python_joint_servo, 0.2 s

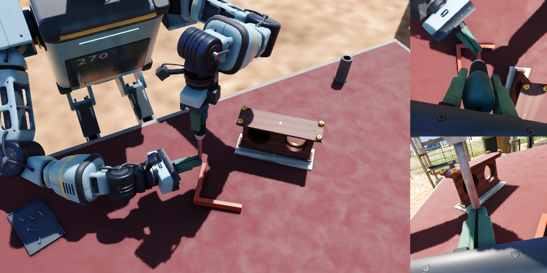R joints 77 17 -54 83 -66 46 -68, 539 92 860, -1 99 -14, 100 1 0, 2. L joints 123 21 -66 86 90 -114 -74, 538 103 1013, 0 -1 -100, -65 76 -1, 34. Torso joints 341. Base. Camera 1166 -195 1727, -60 30 -74, 44 90 0
right.servo_j([1.352, 0.302, -0.950, 1.448, -1.153, 0.798, -1.185])
right.gripper.move(0.002)
left.servo_j([2.145, 0.368, -1.148, 1.509, 1.569, -1.995, -1.295])
left.gripper.move(0.034)
torso.move(0.341)
base.move(0.000, 0.000, 0.000)

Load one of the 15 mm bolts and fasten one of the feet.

right.gripper.move(0.013)
left.servo_j([2.146, 0.368, -1.149, 1.510, 1.568, -1.996, -1.295])
left.gripper.move(0.000)
